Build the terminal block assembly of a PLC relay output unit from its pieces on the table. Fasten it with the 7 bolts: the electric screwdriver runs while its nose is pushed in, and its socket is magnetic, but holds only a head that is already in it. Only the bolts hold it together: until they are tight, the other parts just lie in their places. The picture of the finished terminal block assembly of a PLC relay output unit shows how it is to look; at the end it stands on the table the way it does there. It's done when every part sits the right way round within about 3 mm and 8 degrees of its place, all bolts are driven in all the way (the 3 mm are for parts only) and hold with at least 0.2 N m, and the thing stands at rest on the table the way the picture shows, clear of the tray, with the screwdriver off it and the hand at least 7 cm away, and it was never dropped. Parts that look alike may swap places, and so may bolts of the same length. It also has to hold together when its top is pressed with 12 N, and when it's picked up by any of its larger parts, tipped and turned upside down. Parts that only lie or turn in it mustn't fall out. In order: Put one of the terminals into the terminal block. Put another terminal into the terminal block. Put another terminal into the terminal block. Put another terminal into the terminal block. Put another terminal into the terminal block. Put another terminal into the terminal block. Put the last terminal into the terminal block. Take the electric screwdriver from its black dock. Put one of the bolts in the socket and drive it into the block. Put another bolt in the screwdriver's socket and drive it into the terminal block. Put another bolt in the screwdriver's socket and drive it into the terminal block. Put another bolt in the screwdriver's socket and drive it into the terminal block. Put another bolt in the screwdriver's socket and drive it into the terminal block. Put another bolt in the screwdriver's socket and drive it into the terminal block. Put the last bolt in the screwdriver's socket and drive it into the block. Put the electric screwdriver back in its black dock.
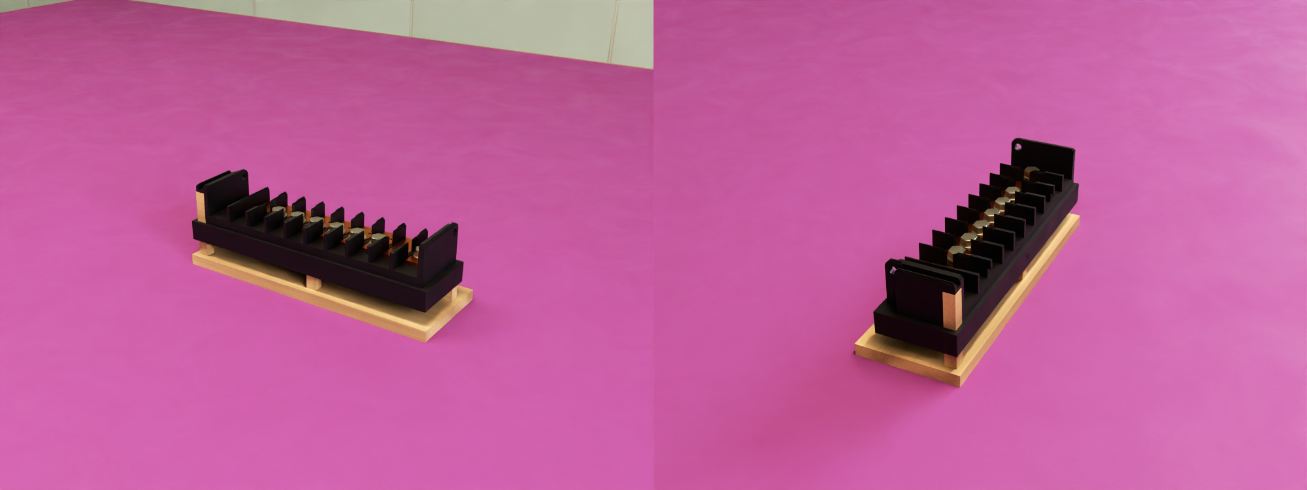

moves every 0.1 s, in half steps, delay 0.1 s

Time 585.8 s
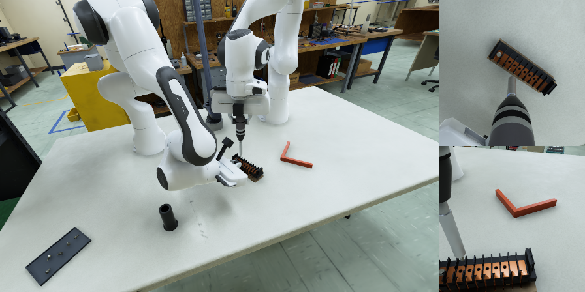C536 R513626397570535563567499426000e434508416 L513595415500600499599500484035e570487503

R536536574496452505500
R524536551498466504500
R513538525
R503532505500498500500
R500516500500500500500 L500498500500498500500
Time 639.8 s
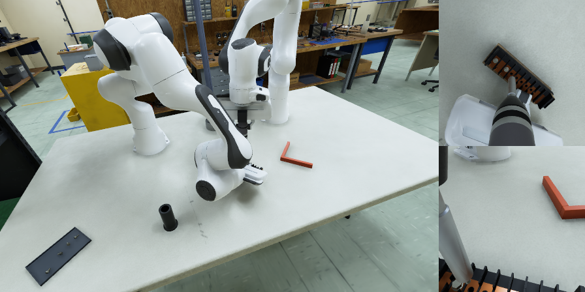C536 R520639406551537578584500445000e441521408 L515601414500600500599500488035e566488502

L498514501
L500512500
L501508497
L500506500
L500504500
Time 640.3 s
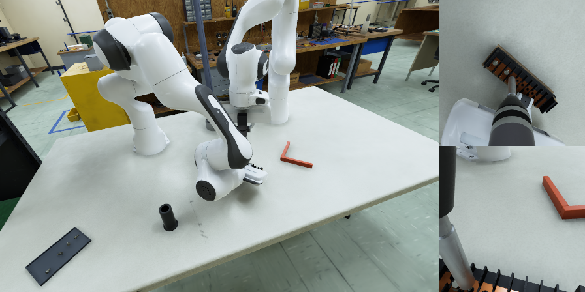C536 R520639406551537578584500445000e441521408 L515604414500600500599500488035e560488502

L500504500
L499504498
L501502497
L502500499
hold
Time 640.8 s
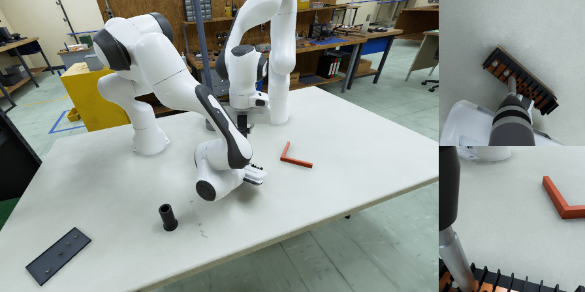C536 R520639406551537578584500445000e441521408 L516605414500600500599500488035e559489503

L498500501
hold
L497500499
L501500497
hold
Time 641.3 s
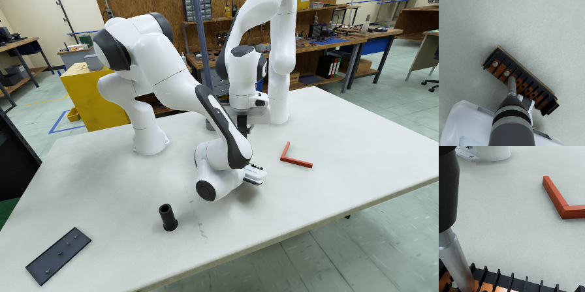C536 R520639406551537578584500445000e441521408 L515606414500600500599500488035e558489503

L502500499
hold
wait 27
L498498501
hold
L500500500
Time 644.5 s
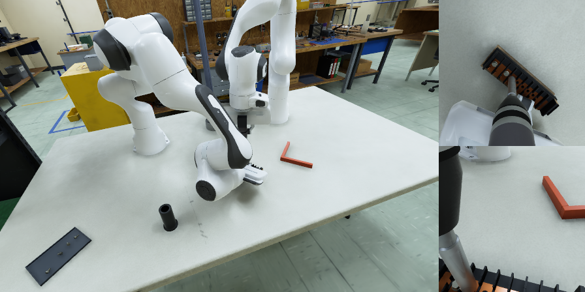C536 R520639406551537578584500445000e441521408 L515606414500600500599500488035e558489503

L500502500
L500504500
L500504500
L500506500
hold
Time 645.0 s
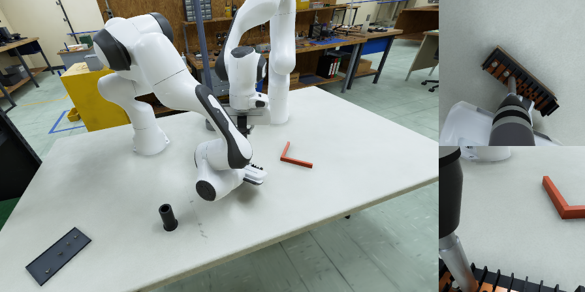C536 R520639406551537578584500445000e441521408 L515606414500600500599500488035e556489503

L500508500
hold
hold
L499506503
hold
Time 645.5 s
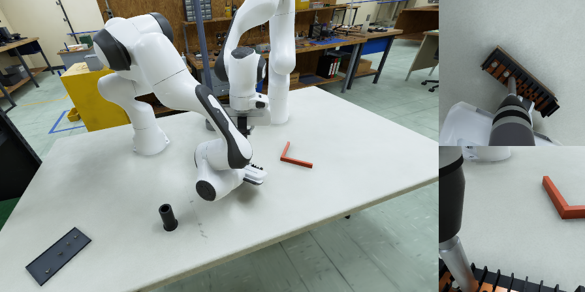C536 R520639406551537578584500445000e441521408 L515607414500600500599500488035e555489503

hold
L500506500
hold
hold
L499506503
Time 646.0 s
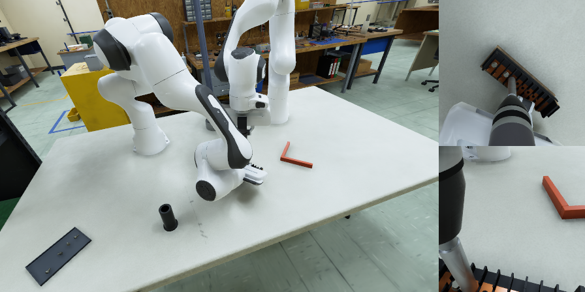C536 R520639406551537578584500445000e441521408 L515607414500600500599500488035e555489503

hold
L501506502
hold
L501506502
hold
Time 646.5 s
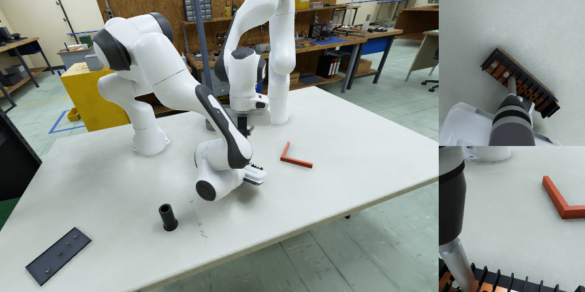C536 R520639406551537578584500445000e441521408 L515607414500600500599500488035e555489503

hold
L498508501
hold
hold
L501506502
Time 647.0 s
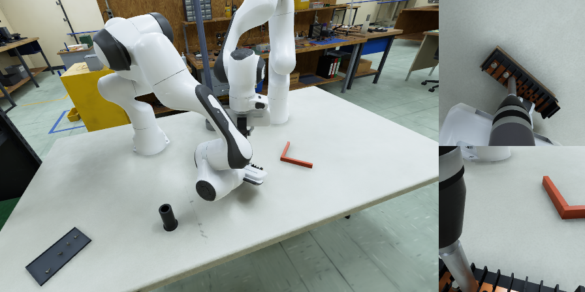C536 R520639406551537578584500445000e441521408 L515608414500600500599500488035e554489503

hold
hold
hold
hold
hold
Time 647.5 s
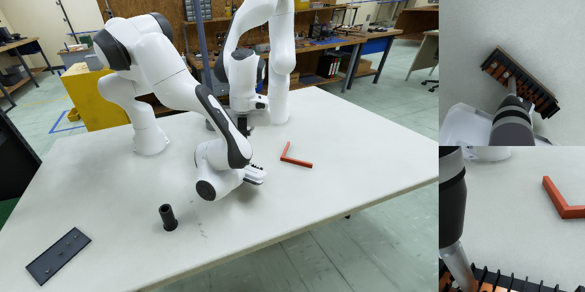C536 R520639406551537578584500445000e441521408 L515608414500600500599500489035e554489503

hold
hold
hold
hold
hold
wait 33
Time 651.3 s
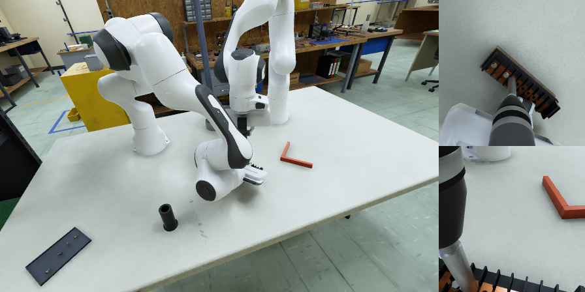C536 R520639406551537578584500445000e441521408 L515608414500600500599500488035e554489503

hold
hold
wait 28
L501502502
L501496502
L500490500
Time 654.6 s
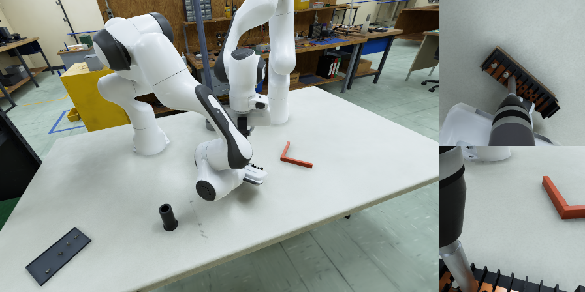C536 R520639406551537578584500445000e441521408 L515607414500600500599500488035e555489503

L500486500
L499480498
L500480500
R500492500 L498482501
R498470501500500500514 L500482500
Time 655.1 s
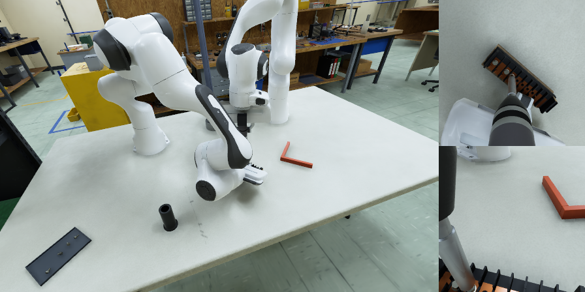C536 R520638406551537578584500445000e441520408 L515603414500600499599500488035e562488502

R486456492498502504510 L500480500
R465460482494504513500 L500478500
R440470467489506523500 L499474498
R419476456486508530500 L501470497
R407482449482510532500 L500466496500498500500
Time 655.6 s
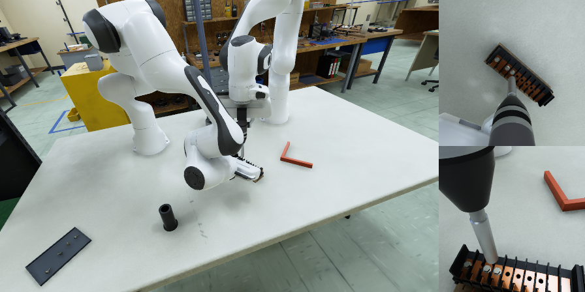C536 R506628398548553571579509440010e434508416 L515596414500600499599500488035e571488501

R403486449483512534500 L499464491
R403490449483512534500 L497464488500496500500
R402492448480512533500 L499466487
R404496447479514534500 L499464484500496500500
R404498447479516534500 L499466484500494500500
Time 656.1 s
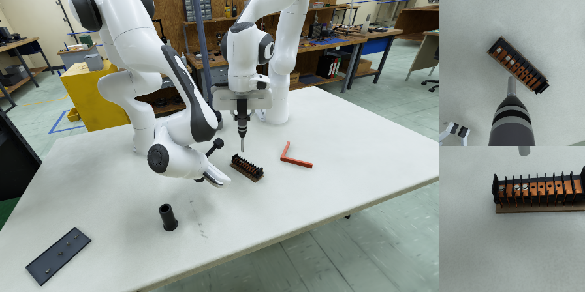C536 R480626385536576554565520427010e425498426 L515587410500600499600500492035e576488501

R402502448479516531500 L498466482500494500500
R401502446478516530500 L498466482500494500500
R401504446478518530500 L497466480500494500500
R401504446476518529500 L497468480500494500500
R399506447476520529500 L497470480500494500500
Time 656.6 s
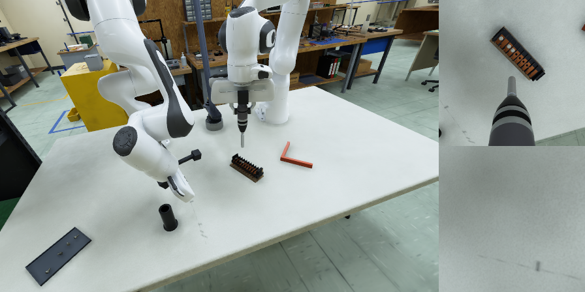C536 R456627372523591535548520415010e418494431 L515580406500600500600500497035e576488501

R400508449475520527500 L498470478500494500500
R400510449475520525500 L497470476500494500500
R400510449477518524500 L496472474500492500500
R400510449478518521500 L498474473500490500500
R402512448480516517500 L498474473500492500500
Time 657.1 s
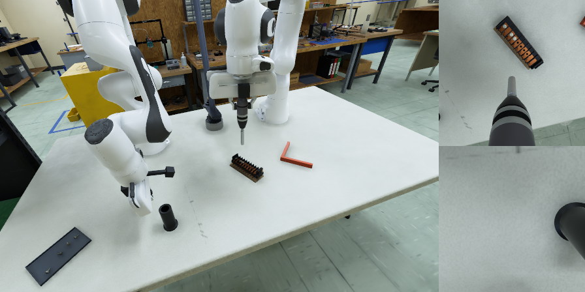C536 R427629357506599510527508404010e414493431 L514572399500600500600500505035e569488501

R402514448483512515500 L498476471497492499500
R400516449487510513500 L496478470499492498500
R400518449489508509500 L497482469500490500500e436510502
R402520448491504505500 L498484466500490500500
R403522449495502503500 L500490465500488500500
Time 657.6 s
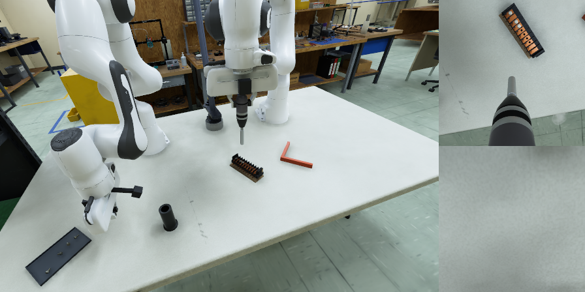C536 R402633344499600500520500402010e412497422 L513567390500600500599500514035e554490502

R404526451 L494496468500490500500
R405528453 L497500472499492498500
R404530451 L499504475499492498500
R407528452 L499506479500494500500
R412530456 L499508484500494500500
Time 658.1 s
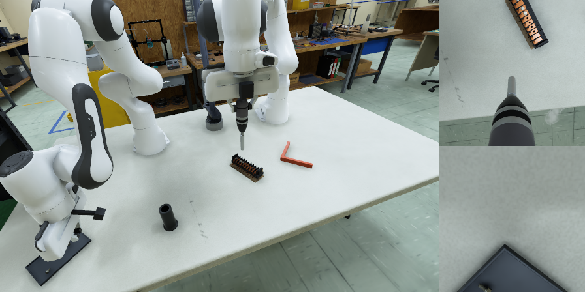C536 R376640331499600500519500402010e405506408 L513568384500600499598500521035e542494499

R428526462 L502506487
R445520473 L496504490500498500500
R471510483 L500500493500498500500
R487506494
R499502498
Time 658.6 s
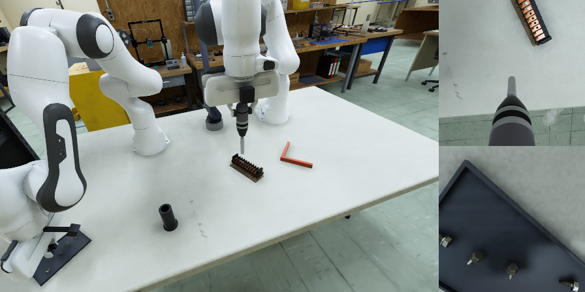C536 R366644326499600500519500402010e400513402 L513569382500600500597500523035e540496497

hold
hold
L500498500
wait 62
R498502501500506500503
R499508503500516500500
R499514503500518500500
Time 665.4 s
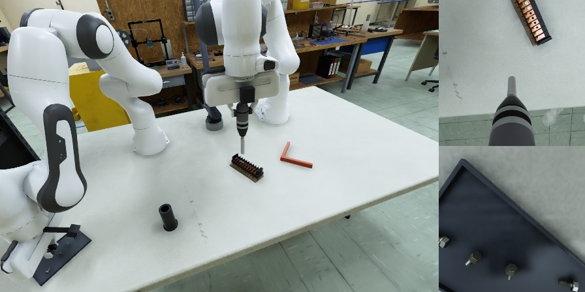C536 R366644326498600500516500401011e401513402 L513569382500600500597500523035e540496497

R500518500500512500496
R498516501500506500500
R500514500
R500508500
R500506500
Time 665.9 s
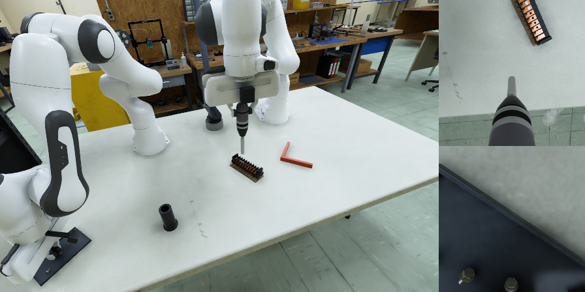C536 R366648326498600500508500400008e401516400 L513569382500600500597500523035e540496497

R500504500
hold
R500502500
R500500500500500500492
hold
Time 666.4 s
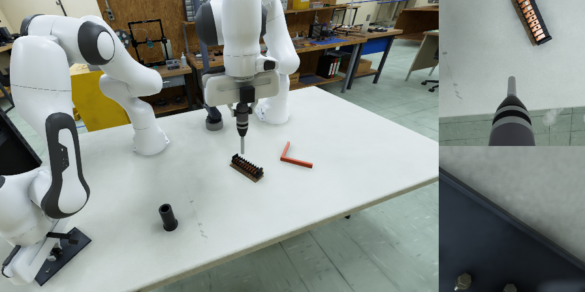C536 R366649326498600500508500400008e401516399 L513569382500600500597500523035e540496497

R500500500
hold
hold
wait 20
R501490502
R503466501
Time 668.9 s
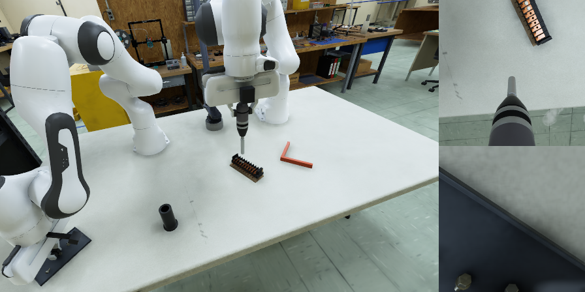C536 R366649326498600500508500400003e401516400 L512569382500600500597500523035e540496497

R514448503501500497500
R533446512504498491500
R559452523507498484500
R580454531508496479500
R593458537509496476500
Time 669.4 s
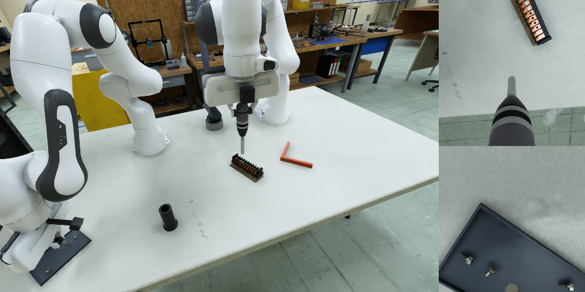C536 R380634332511599503510502401003e402505410 L512569382500600500597500523035e540496497

R597462539509496473500
R600464540511496472500
R601468539510494470500
R603472538510494470500
R603474538510494470500
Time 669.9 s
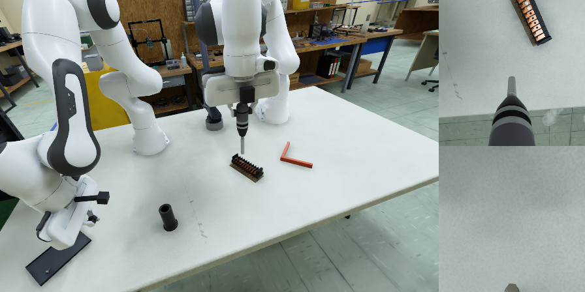C536 R404627341532594511515507401003e403498420 L513569382500600500597500523035e540496497

R604476539507494470500
R604480539507494470500
R604484539509496469500
R604484539509496469500
R604484539507494470500
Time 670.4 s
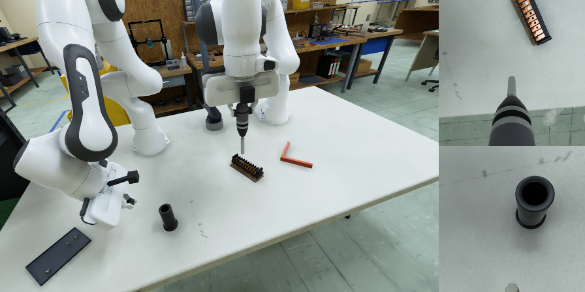C536 R435621352557580520523509403003e406495425 L513569382500600500597500523035e540496497

R605486541507494470500
R605490541506496468500
R605490541506496468500
R605492541506496468500 L500502500
R604496539506496468500 L500506500
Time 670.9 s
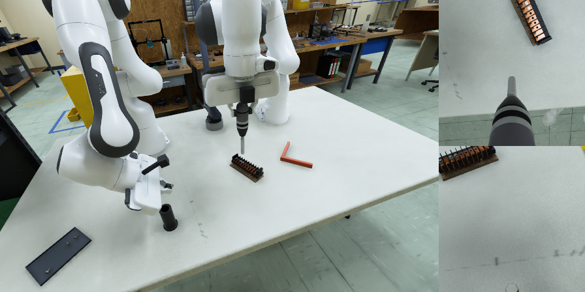C536 R460618362573563526529507404003e410495425 L513569382500600500597500523035e540496497

R605500541505498471500 L500510500
R605502541505498471500 L500512500
R603508542504500469500 L500512500
R602512540504500469500 L500512500e502500496
R600514540504500472500 L500510500
